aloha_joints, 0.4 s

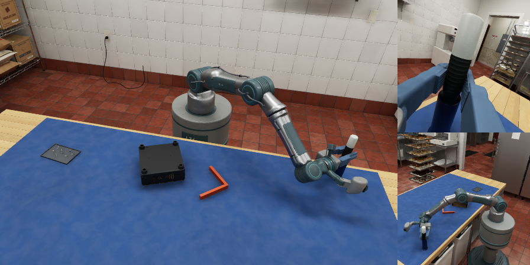R joints -47 68 60 94 85 52, 349 715 134, -65 76 -1, 76 65 0, 26. Torso joints 56. Base. Camera 1374 280 884, -79 -17 -59, -23 97 3
[-0.828, 1.184, 1.049, 1.646, 1.475, 0.903, 0.29, 0.056, 0.000, 0.000, 0.000]

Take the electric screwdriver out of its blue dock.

[-0.828, 1.160, 1.057, 1.643, 1.475, 0.919, 0.00, 0.056, 0.000, 0.000, 0.000]
